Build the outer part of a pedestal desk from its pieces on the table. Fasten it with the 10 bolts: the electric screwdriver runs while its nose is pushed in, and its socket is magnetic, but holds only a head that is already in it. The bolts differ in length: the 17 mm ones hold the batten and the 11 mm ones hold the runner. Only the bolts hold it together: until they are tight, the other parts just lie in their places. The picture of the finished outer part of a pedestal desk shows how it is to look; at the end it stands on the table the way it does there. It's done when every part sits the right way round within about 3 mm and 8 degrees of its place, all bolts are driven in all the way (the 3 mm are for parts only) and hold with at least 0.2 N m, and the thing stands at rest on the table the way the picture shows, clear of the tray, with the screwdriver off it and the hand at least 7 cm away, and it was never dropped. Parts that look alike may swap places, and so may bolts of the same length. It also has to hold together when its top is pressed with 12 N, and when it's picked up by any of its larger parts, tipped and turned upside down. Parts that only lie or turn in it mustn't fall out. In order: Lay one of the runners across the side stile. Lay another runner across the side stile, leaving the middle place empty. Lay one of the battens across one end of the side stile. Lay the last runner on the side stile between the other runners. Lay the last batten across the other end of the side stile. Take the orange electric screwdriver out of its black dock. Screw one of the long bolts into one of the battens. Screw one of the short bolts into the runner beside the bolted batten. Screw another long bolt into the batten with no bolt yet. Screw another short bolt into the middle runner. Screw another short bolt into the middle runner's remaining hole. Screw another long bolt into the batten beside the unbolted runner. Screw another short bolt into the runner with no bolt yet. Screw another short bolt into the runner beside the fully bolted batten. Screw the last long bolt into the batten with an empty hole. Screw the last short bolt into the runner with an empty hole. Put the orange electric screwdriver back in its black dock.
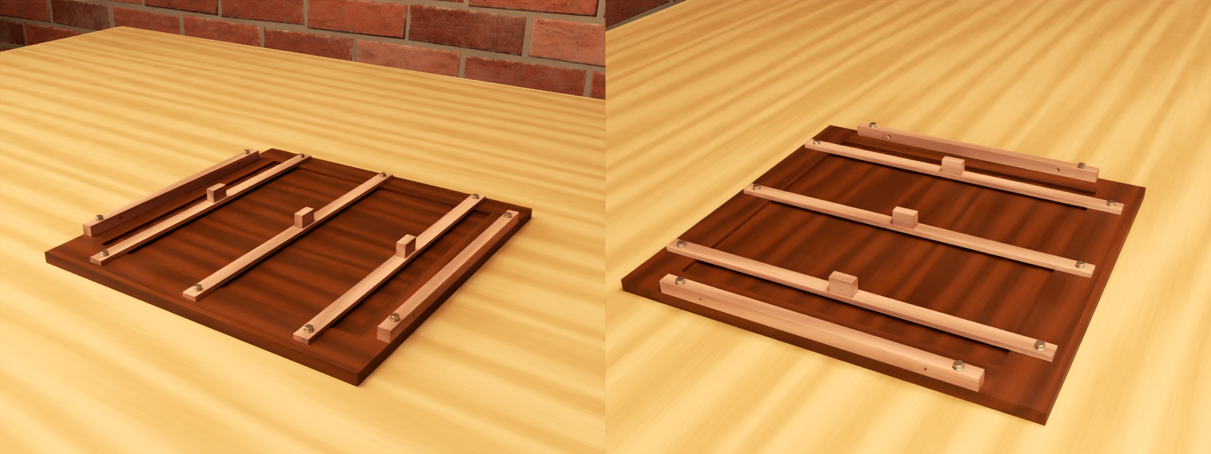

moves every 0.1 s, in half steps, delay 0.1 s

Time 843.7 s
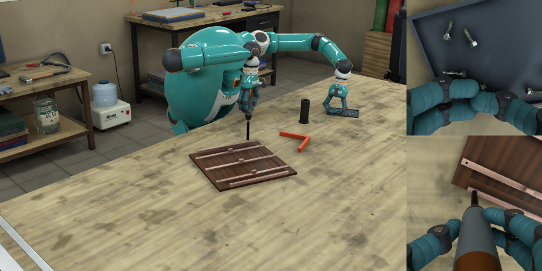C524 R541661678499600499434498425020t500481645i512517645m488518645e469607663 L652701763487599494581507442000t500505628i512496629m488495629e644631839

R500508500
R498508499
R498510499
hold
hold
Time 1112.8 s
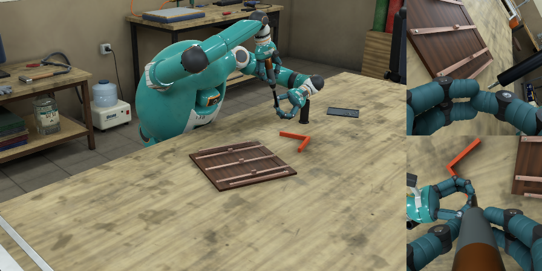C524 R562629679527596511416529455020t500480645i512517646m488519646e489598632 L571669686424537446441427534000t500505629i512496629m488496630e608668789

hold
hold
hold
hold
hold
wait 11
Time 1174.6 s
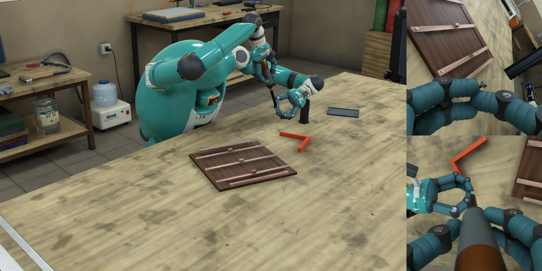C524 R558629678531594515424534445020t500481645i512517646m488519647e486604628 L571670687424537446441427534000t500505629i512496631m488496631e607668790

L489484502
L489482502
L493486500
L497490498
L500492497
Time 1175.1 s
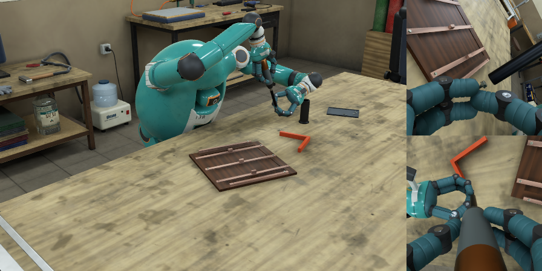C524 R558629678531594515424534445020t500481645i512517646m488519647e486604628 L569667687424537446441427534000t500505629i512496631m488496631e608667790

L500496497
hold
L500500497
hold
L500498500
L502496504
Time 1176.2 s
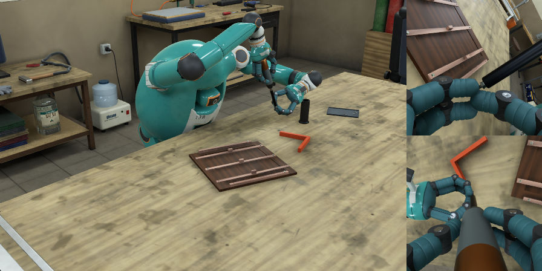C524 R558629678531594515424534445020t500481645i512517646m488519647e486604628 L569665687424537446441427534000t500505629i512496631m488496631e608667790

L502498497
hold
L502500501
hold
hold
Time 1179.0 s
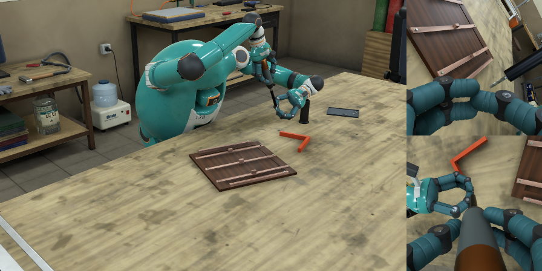C524 R558629678531594515424534445020t500481645i512517646m488519647e486604628 L571670687424537446441427534000t500505629i512496630m488496631e607669790

hold
hold
hold
hold
hold
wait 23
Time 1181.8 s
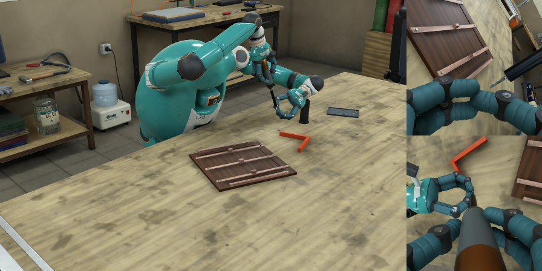C524 R558629678531594515424534445020t500481645i512517646m488519647e486604628 L571670687424537446441427534000t500505629i512496630m488496631e607669790

hold
hold
hold
hold
hold
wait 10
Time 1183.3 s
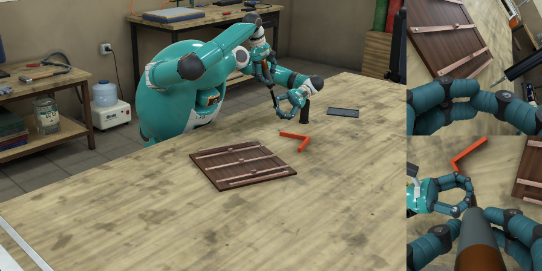C524 R558629678531594515424534445020t500481645i512517646m488519647e486604628 L571670687424537446441427534000t500505629i512496630m488496631e607669790

hold
hold
hold
hold
hold
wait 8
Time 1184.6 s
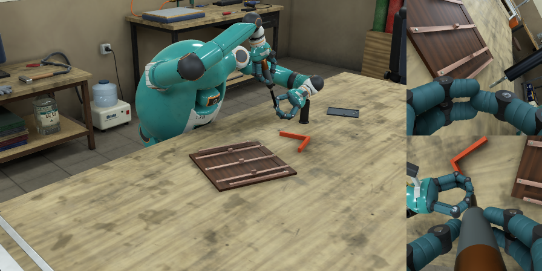C524 R558629678531594515424534445020t500481645i512517646m488519647e486604628 L571670687424537446441427534000t500505629i512496630m488496631e607669790

hold
hold
hold
hold
hold
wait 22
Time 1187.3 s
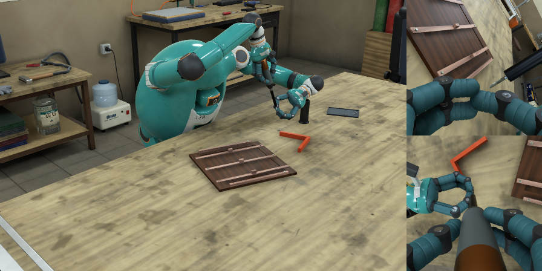C524 R558629678531594515424534445020t500481645i512517646m488519647e486604628 L571670687424537446441427534000t500505629i512496630m488496631e607669790

hold
hold
hold
hold
hold
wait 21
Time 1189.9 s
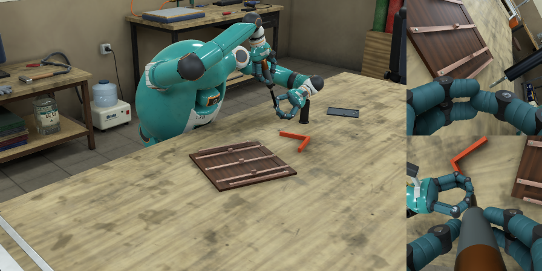C524 R558629678531594515424534445020t500481645i512517646m488519647e486604628 L571670687424537446441427534000t500505629i512496630m488496631e607669790

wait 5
Rm500483493
hold
hold
Rm500484494
hold
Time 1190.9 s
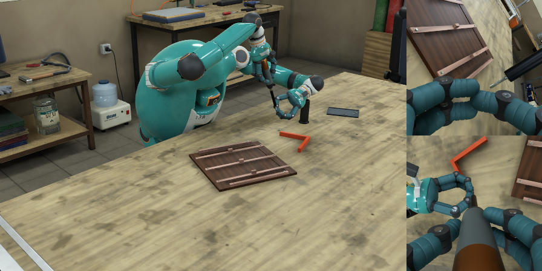C524 R558629678531594515424534445020t500480645i512517646m488519646e486604628 L571670687424537446441427534000t500505629i512496630m488496631e607669790

hold
hold
hold
hold
hold
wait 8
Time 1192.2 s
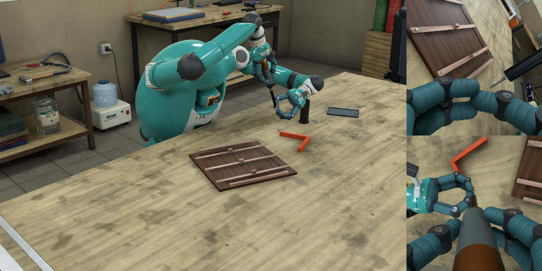C524 R558629678531594515424534445020t500480645i512517646m488519646e486604628 L571670687424537446441427534000t500505629i512496630m488496631e607669790

hold
hold
hold
hold
hold
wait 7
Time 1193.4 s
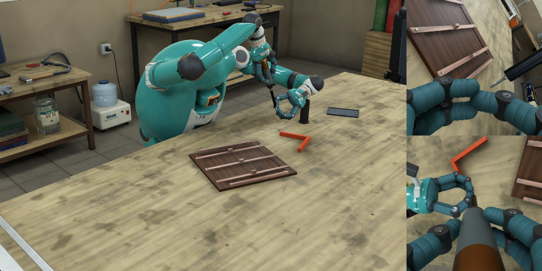C524 R558629678531594515424534445020t500480645i512517646m488519646e486604628 L571670687424537446441427534000t500505629i512496630m488496631e607669790

hold
hold
hold
hold
hold
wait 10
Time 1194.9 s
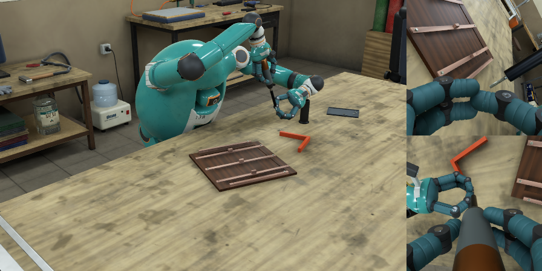C524 R558629678531594515424534445020t500480645i512517646m488519646e486604628 L571670687424537446441427534000t500505629i512496630m488496631e607669790

hold
hold
hold
hold
hold
Rt500517493
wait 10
R498496499 L502500504
R494490498 L510498510
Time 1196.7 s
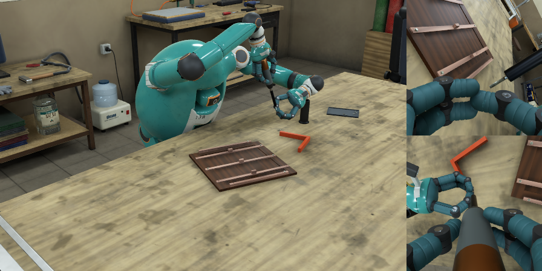C524 R558629678531594515424534445020t500480645i512517646m488519646e486604628 L571670687424537446441427534000t500505629i512496630m488496631e607669790

R490486490 L517498515504496501500
R484486474498500503500 L518502520520490502500
R478490455496500505500 L514506522534484505500
R473494438496500505500 L509510521545476506500
R468498428495500506500 L504514518551472508500e516436519
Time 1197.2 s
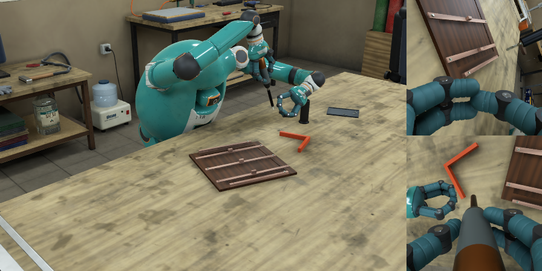C524 R554627671529595514423532445020t500480645i512517646m488519646e482603626 L575671692428545447440421515000t500505629i512496630m488496631e608663795

R466500421494500508500 L501516518554470507500
R467504419494500508500 L501514518554468507500
R472506420494500508500e461504486 L501514518553466506500
R473508421494500508500 L501514518551462505500
R470510422494500508500 L500514520549460504500
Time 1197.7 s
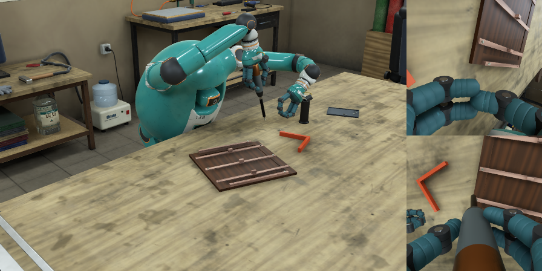C524 R545628649522597509421524443020t500480645i512517646m488519646e471605621 L576676697440566455449425457000t500505629i512496630m488496631e612648798

R470512422494502508500 L500514520548458502500
R470514422494502508500e462494495 L500514517546456501500
R469518423493500510500 L500514517544454500500
R468518425494500508500e469500495 L499514519543452499500t500501500i500498500m500499500
R468522425494500508500 L499514519540450497500t500504500i500495500m500496500
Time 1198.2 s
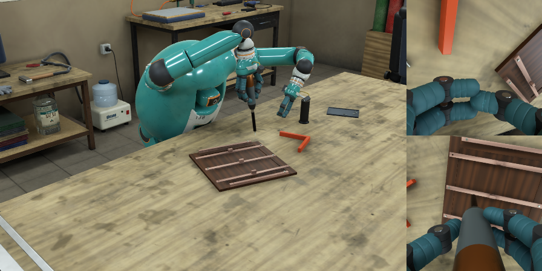C524 R537632628514599504419514443020t500480645i512517646m488519646e462606619 L576680702457583466478454414000t500505629i512496630m488496631e613638796

R471526424493500507500 L497516518538450495500t500505500i500494500m500495500
R474530427494500508500 L497516518535448496500m500495500
R472528426494500508500 L497514518533446492500t500503500
R471530427494500508500 L497514518531446491500
R471532432494500508500 L498516516530444490500
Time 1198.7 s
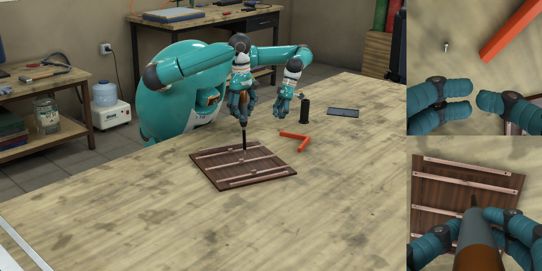C524 R528640607507600499419505442020t500480645i512517646m488519646e456609617 L576684708476595480522485404003t500511629i512490630m488491631e614635791

R473536436494502508500m500485494 L498516516527444487500
R473538441495502506500 L500516517525444486500
R480538453495500504500 L503516517522446486500
R489538475 L501514513518454489500
R495534494 L499510512514464491500
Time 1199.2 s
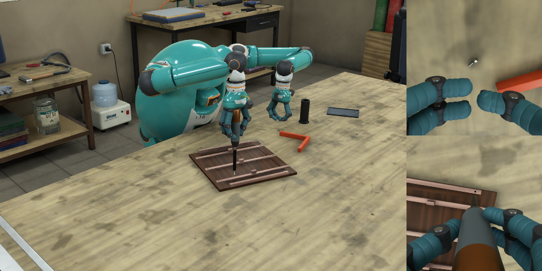C524 R521651591501600495418498443020t500480645i512517646m488519646e453613616 L577689712494600495567500426004t500511629i512490630m488490631e615636782

R497524500 L501506508510476493500
R500514500 L501504506506486495500
hold
hold
hold
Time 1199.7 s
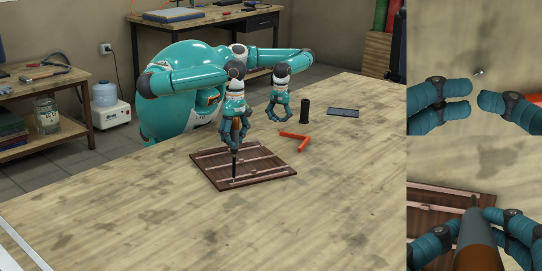C524 R521656591501600495418498443020t500480645i512517646m488519646e451616615 L577690714500600501578501437004t500511629i512490630m488490631e616637778

hold
hold
hold
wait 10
L500504500500498500500
L498512499
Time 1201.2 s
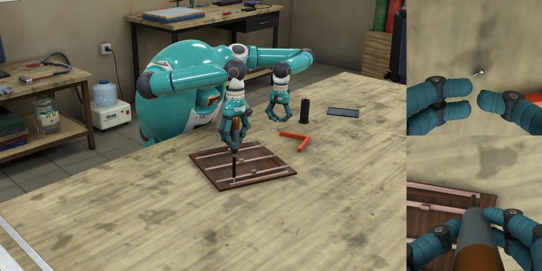C524 R521656591502600495418498442020t500480645i512517646m488519646e451616615 L577690714500600501578501437004t500511629i512490630m488490631e616637778

L498524499500496500500
L500538497500492500500
L498540496500492500500
L498532496498494499500e500512497
Re499492502 L498524499
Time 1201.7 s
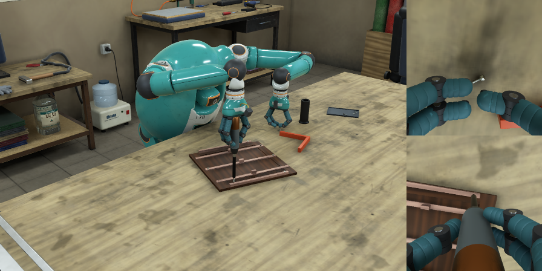C524 R521656591501600495418498442020t500480645i512517646m488519646e451616615 L577697713500600501581501441004t500511629i512490630m488490631e615641777

L500516500500498500500
L500512500
L500510500
Rm500485495 L501506498
L500504500
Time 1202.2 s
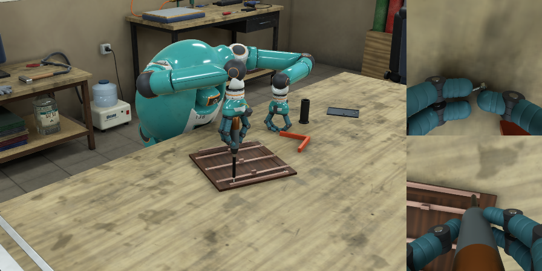C524 R521656591502600495418498442020t500480645i512517646m488519646e451615616 L577702713500600501582500443004t500511629i512490630m488490630e615642777

L500504500
hold
Lt500500501i500500501
Lm500500501
hold
